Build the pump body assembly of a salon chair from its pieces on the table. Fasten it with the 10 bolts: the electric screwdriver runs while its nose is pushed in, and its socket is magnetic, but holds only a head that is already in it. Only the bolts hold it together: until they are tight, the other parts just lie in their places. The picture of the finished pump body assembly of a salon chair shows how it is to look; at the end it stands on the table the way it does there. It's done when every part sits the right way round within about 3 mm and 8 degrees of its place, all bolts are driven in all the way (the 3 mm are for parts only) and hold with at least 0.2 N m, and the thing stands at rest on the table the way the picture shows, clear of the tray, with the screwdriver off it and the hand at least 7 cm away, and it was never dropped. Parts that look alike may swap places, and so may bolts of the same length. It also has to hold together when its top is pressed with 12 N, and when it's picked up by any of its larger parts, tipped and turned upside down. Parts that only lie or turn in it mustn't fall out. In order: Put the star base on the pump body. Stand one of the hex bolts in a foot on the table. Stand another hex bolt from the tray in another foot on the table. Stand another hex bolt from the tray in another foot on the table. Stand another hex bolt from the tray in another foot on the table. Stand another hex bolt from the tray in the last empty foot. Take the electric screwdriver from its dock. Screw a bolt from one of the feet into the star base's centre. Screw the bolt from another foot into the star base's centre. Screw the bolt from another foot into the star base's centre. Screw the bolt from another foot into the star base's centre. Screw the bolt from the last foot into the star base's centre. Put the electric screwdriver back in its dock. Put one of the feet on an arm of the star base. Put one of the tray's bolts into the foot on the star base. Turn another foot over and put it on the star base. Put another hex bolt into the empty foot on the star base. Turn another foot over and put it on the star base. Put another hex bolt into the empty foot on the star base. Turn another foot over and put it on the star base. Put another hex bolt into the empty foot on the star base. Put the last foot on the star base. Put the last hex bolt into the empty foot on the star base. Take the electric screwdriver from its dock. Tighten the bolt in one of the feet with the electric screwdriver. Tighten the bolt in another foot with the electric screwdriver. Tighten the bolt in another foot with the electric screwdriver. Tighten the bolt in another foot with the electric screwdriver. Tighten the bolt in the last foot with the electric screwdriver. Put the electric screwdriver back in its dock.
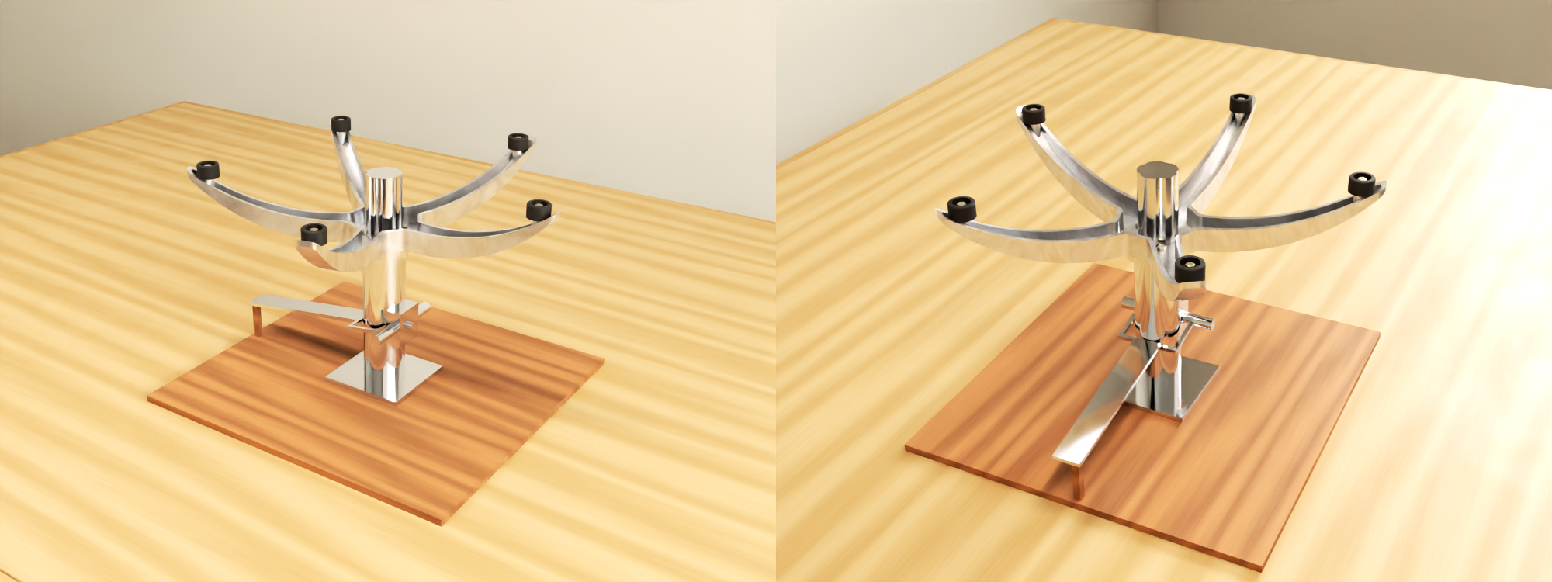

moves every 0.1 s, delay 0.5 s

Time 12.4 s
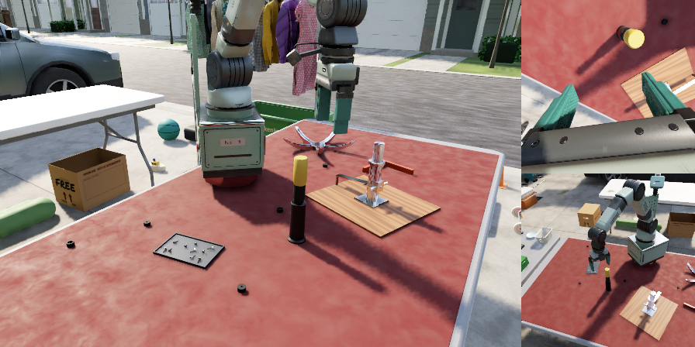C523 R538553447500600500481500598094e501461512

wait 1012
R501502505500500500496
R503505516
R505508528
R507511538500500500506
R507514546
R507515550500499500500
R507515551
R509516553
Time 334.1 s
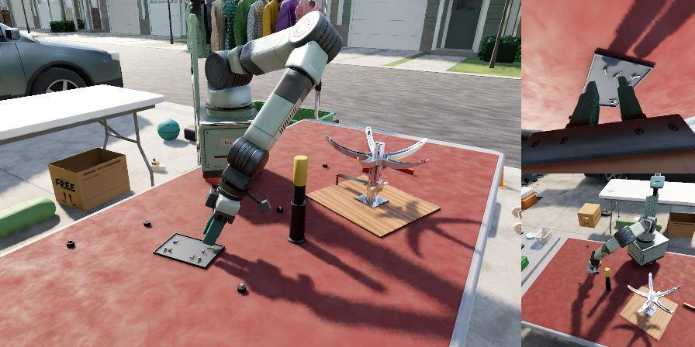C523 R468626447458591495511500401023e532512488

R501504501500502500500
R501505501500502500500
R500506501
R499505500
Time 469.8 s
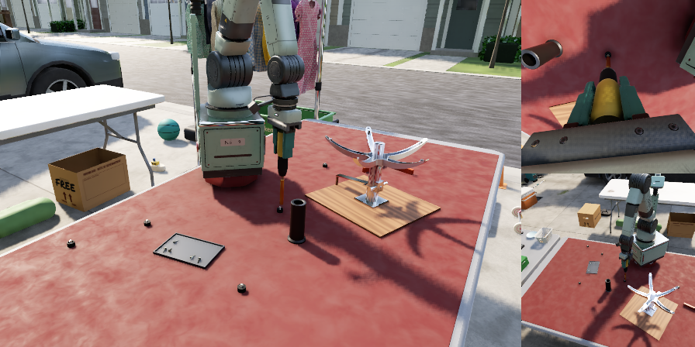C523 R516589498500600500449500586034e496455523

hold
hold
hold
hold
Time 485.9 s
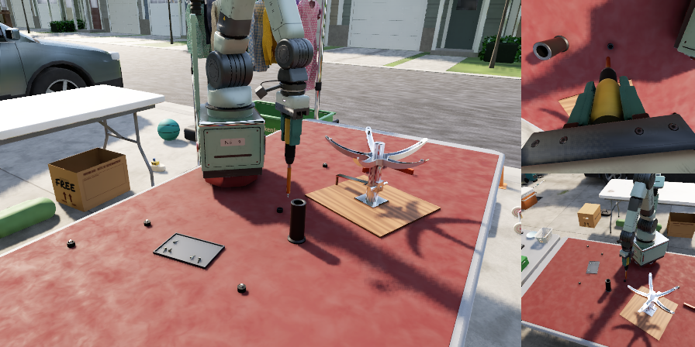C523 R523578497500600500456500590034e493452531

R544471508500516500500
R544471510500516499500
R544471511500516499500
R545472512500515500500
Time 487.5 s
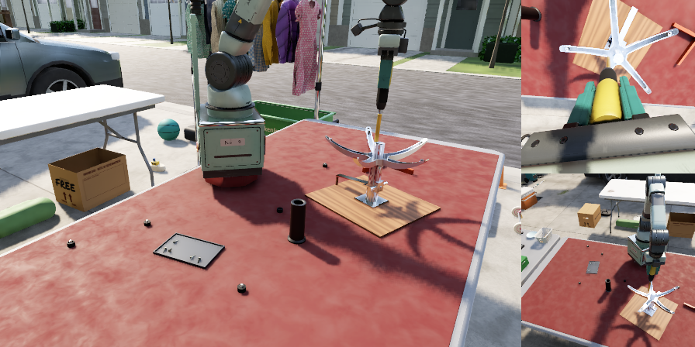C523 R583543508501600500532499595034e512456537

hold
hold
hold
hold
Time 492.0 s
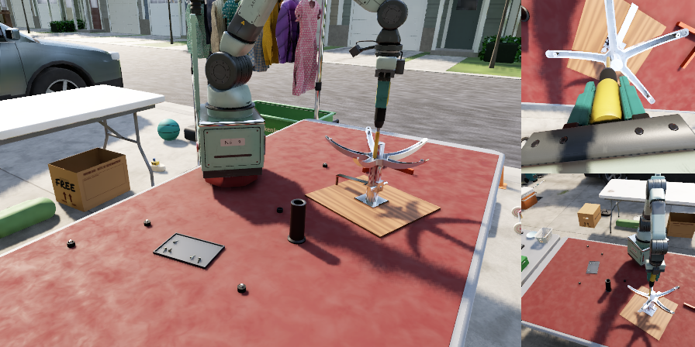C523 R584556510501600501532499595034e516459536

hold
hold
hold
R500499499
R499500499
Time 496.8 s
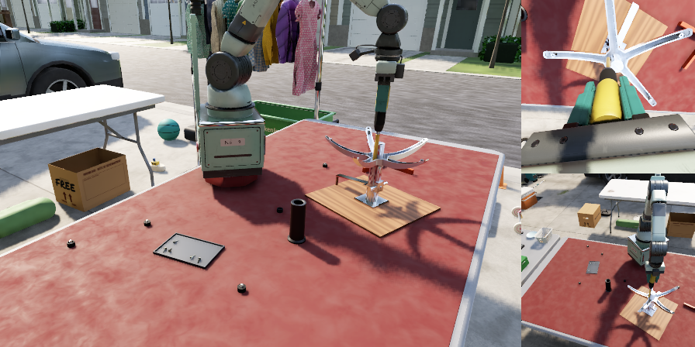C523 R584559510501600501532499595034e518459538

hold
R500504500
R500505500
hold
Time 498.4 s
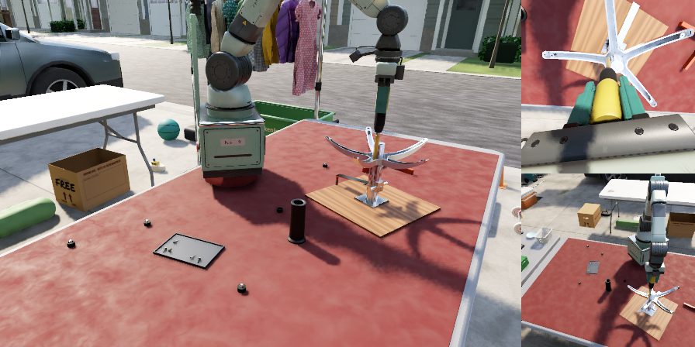C523 R584560510501600501532499595034e519460537

hold
hold
R500505501
hold
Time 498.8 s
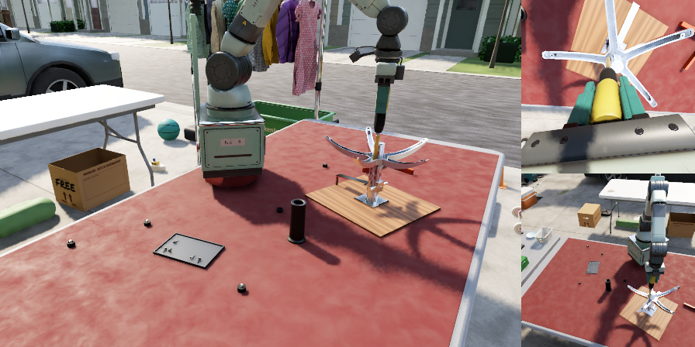C523 R584560510501600501532499595034e519460537

hold
hold
hold
R499505500
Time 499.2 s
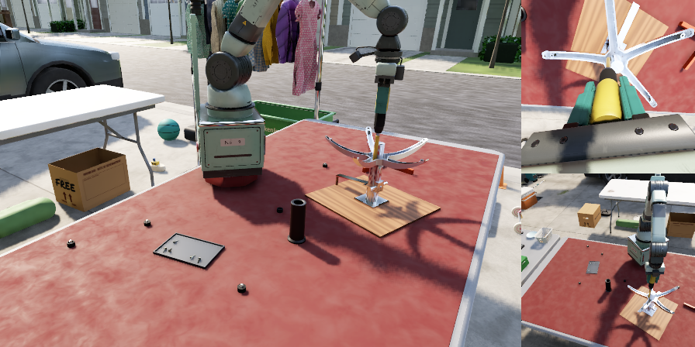C523 R584560510501600501532499595034e519460537

hold
hold
hold
hold
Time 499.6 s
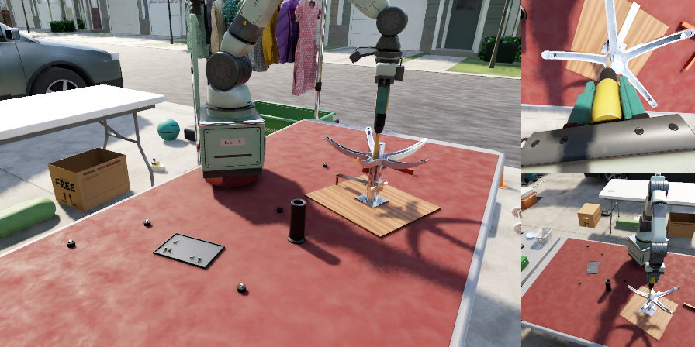C523 R584560510501600500532499595034e519460538

hold
R500505500
hold
hold
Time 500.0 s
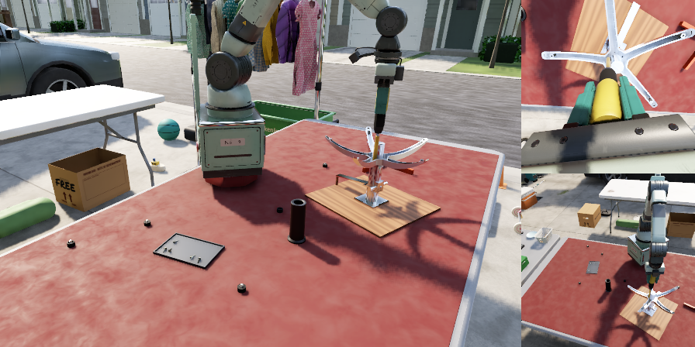C523 R584560510501600500532499595034e519460537

hold
hold
hold
Re506502508
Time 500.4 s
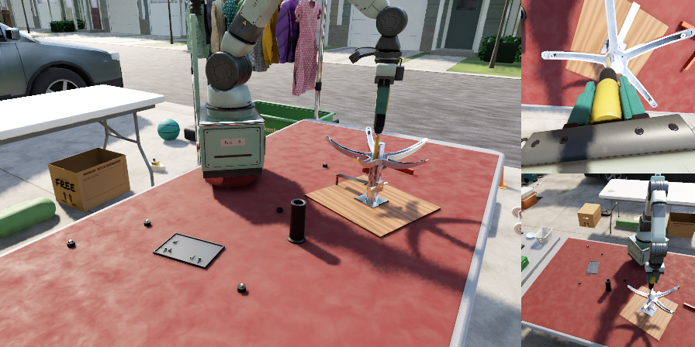C523 R584560510501600501532499595034e519460537

hold
hold
hold
hold
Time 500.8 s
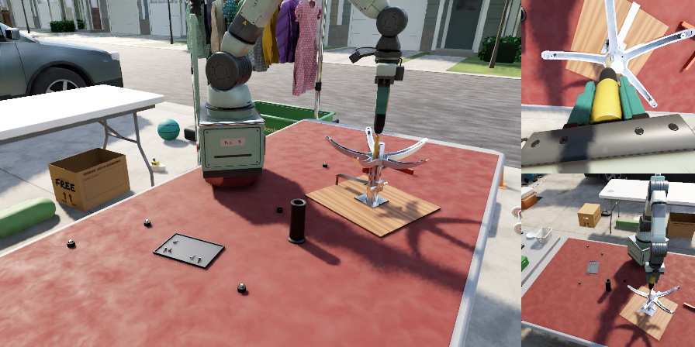C523 R584560510501600501532499595034e519460537

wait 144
R499504500
R499502500
R500498500
R499493500
R499487500
R499478501
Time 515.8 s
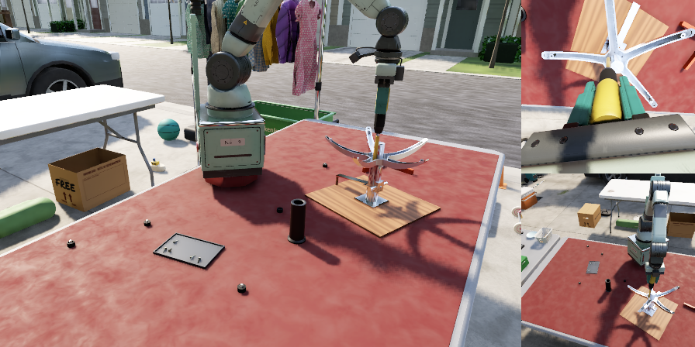C523 R584560510501600500532499595034e520460540

R500474501
R500472501
R501472503500501500500
R502476511500504500500
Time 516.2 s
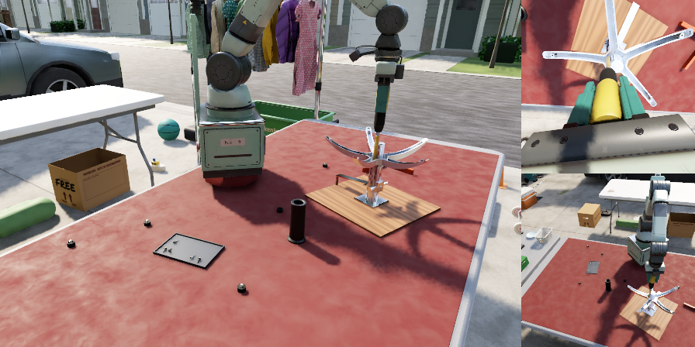C523 R584559510502600500532499595034e519460540

R504481522501507500500
R504487534501510500500
R504492544500513501500
R503497552500515501500
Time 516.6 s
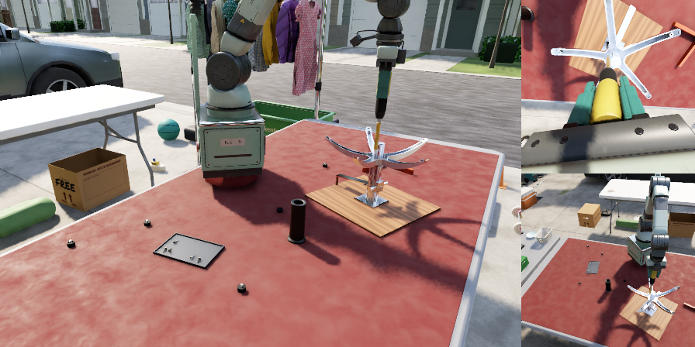C523 R584548510501600500533499595034e516457541

R501500555500516500500
R497503553500517500500
R493507551500517500500
R490512551500516500500
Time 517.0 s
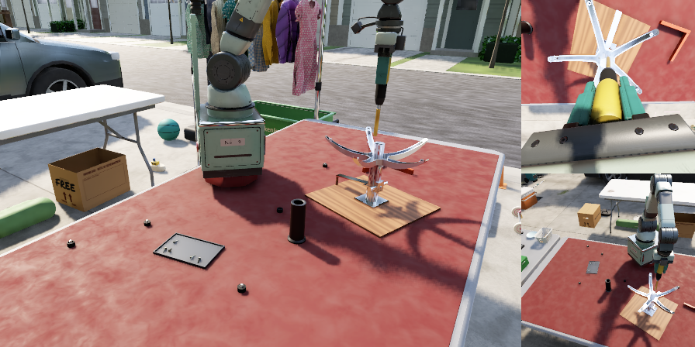C523 R585541521501600501543499590034e513455545

R488517550500516500500
R486522546500515501500
R484527544501515501500
R483531539501514500500
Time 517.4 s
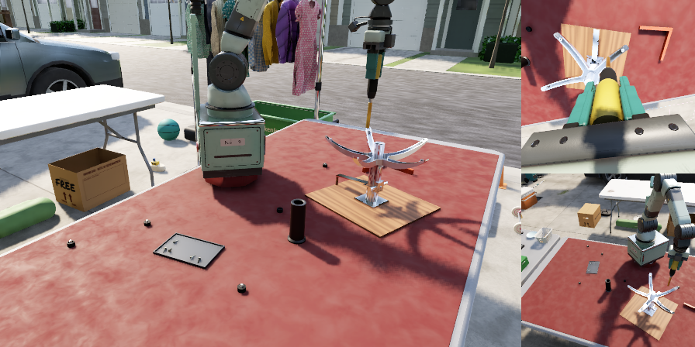C523 R585542542500600500563500578034e510453553

R481534537500513500500
R480536533500512500500
R480538530500511500500
R481538524500509500500
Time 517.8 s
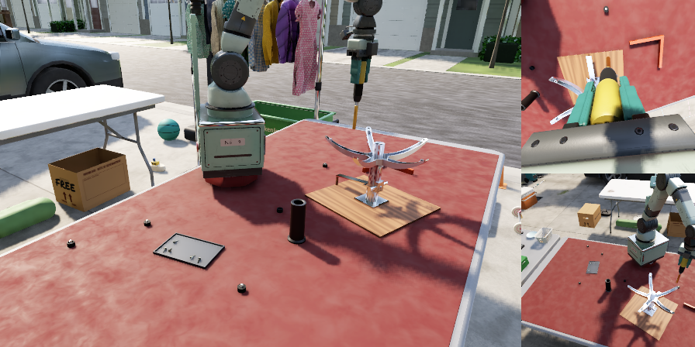C523 R579550563500600499578500562034e507453559

R484538518500508500500
R488536513500506500500
R492531509500504500500
R496523505
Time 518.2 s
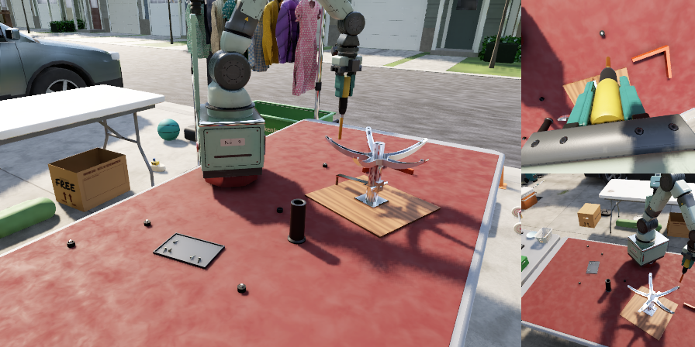C523 R571565577500600500589500546034e509454564

R498517502
R500510500
R500506499
hold
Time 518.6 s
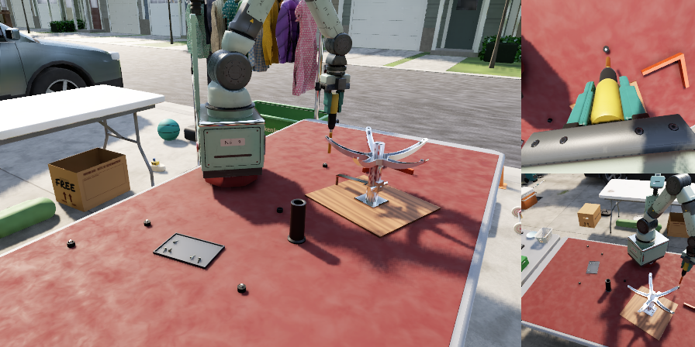C523 R565581584500600500593500537034e515457570

R500500500
hold
hold
hold
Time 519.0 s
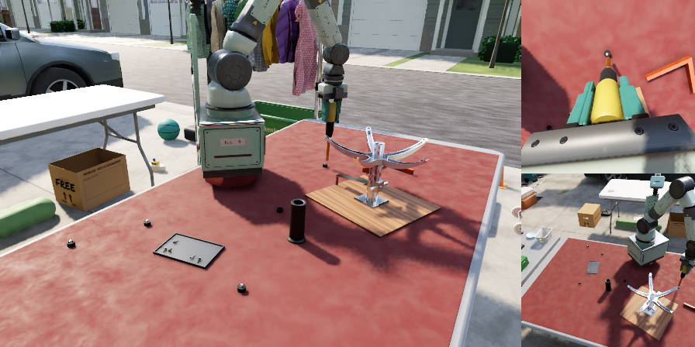C523 R564588585501600500593500536034e520461573

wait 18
R500500501
R499501502
R499502503
R498502503
R498502503
R498502503
R499501503
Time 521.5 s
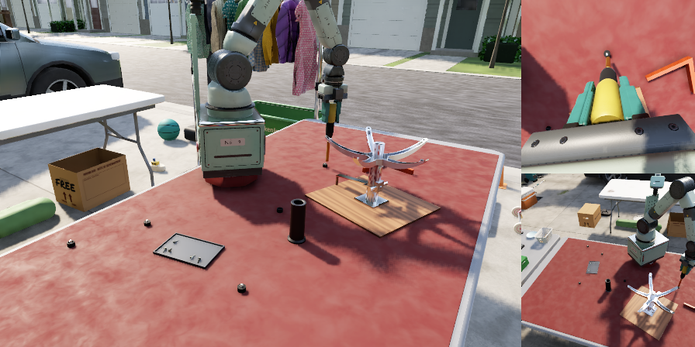C523 R564588585500600500593500536034e521461573

R499501501
hold
hold
hold
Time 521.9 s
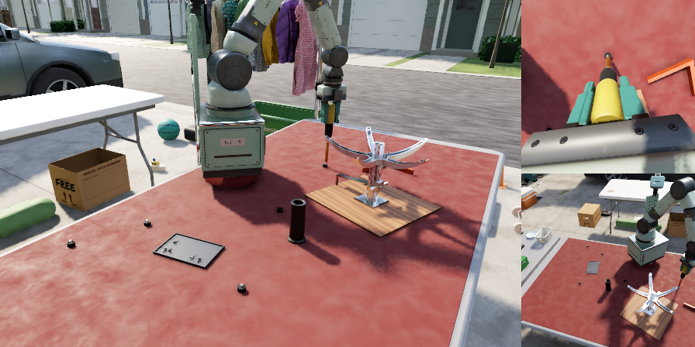C523 R563589586500600500593500536034e521462574

hold
hold
hold
hold
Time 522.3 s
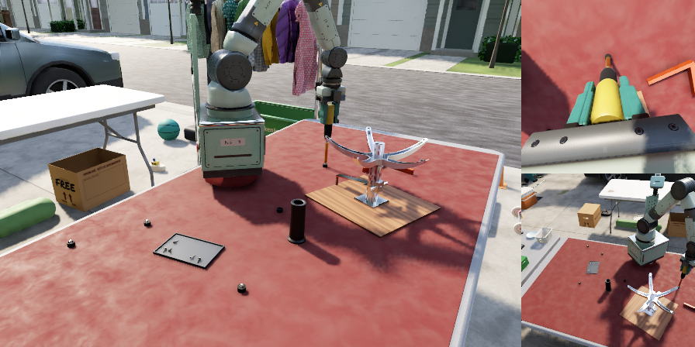C523 R563590587501600500593500536034e522462575

hold
hold
hold
R501499500
R501499500500500501500
R501499500
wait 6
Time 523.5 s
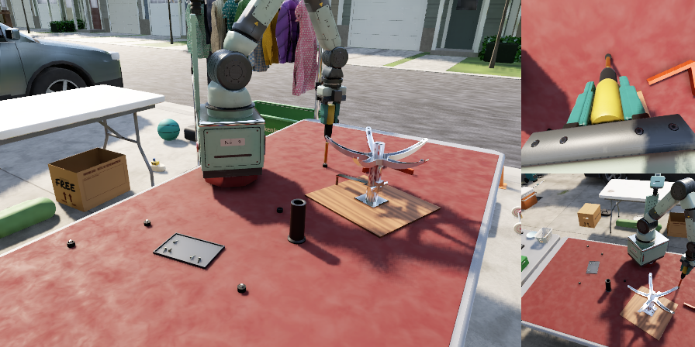C523 R563590587500600500593500536034e522462575

hold
hold
hold
R500500500
R500501501
R500502501
R500502501
R500501500
R500499500
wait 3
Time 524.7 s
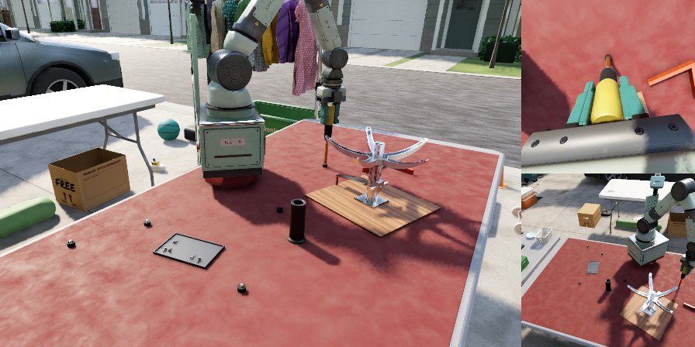C523 R563591587500600500593500536034e523463575

hold
hold
hold
hold
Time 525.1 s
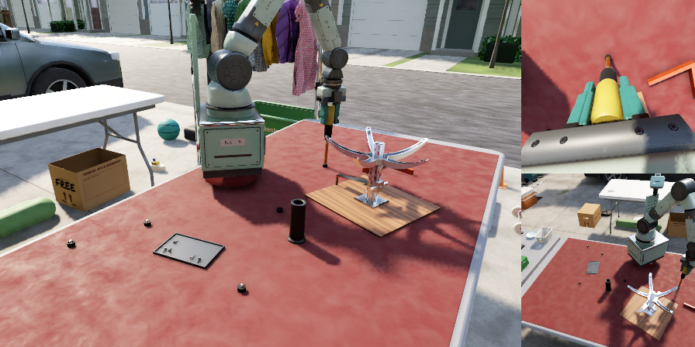C523 R563591587500600500593500536034e523463575

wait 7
R501499499
R501498499
hold
hold
hold
hold
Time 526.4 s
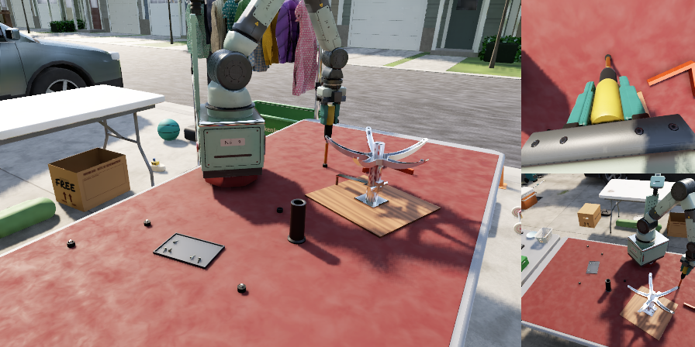C523 R563591587500600500593500536034e523463575

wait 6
R500499500500500501500
hold
hold
hold
hold
hold
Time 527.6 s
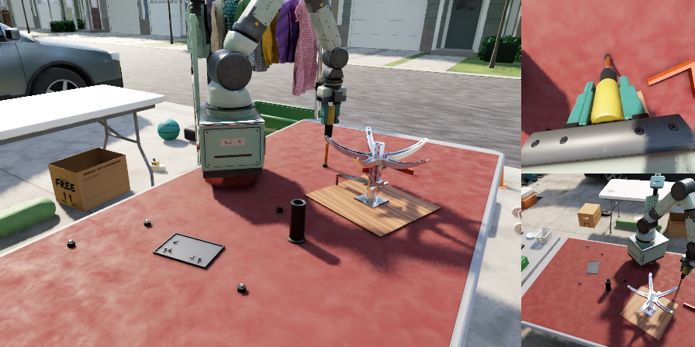C523 R564591587500600500593500536034e523463575

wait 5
R500500500
hold
R500501500
R500501500
R500501500
R500499500
hold
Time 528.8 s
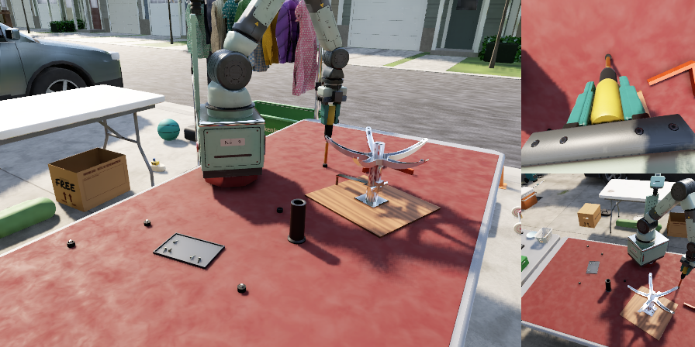C523 R564591587499600500593501536034e523463575

hold
hold
hold
hold
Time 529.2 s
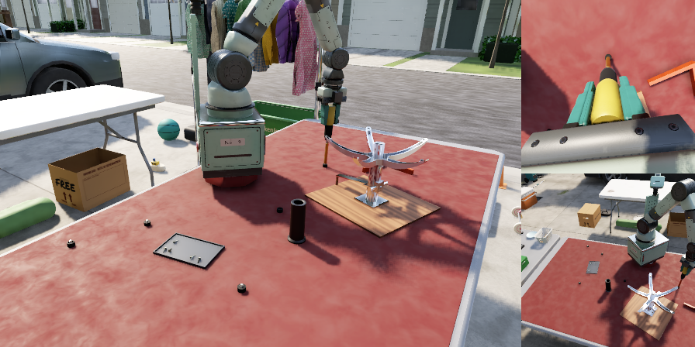C523 R564591587499600500593501536034e523463575

hold
R500501500
R500502500
R500504500
R499505500
R499504500
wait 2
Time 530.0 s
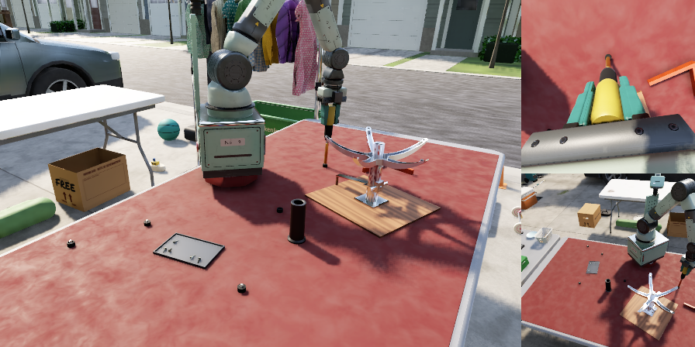C523 R564591587499600500593501536034e523463575

hold
R500500499
R500498499
R500495500
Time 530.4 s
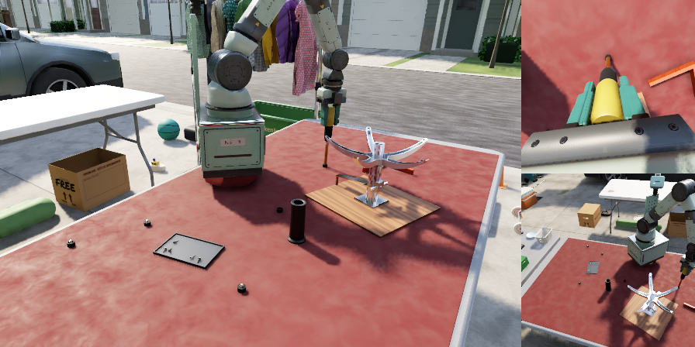C523 R564592587499600500593501536034e524463575

R499491500
R501487500
R502486499
R502486498
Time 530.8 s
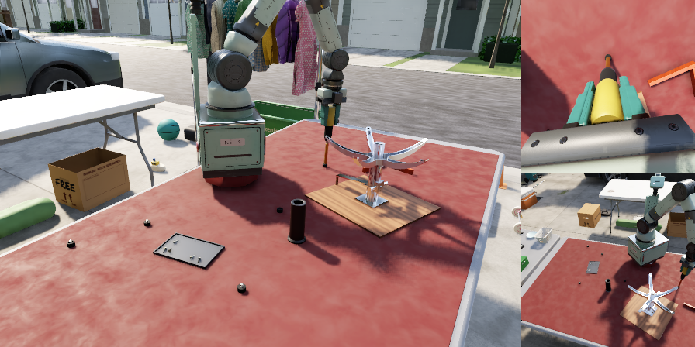C523 R564592587499600500593501536034e524463575

R501487497
R501489496
R501492497
R501495498
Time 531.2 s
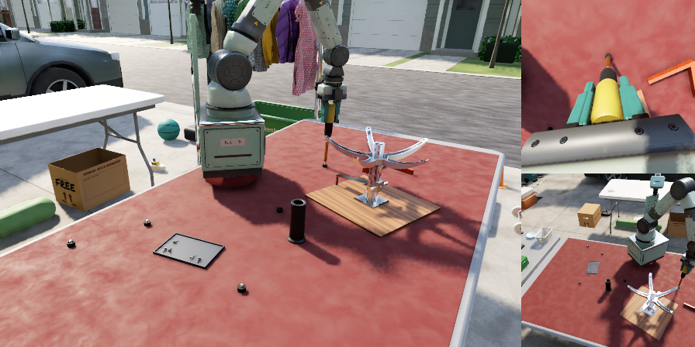C523 R564588587499600500593501536034e522462574

hold
R500499500
hold
hold
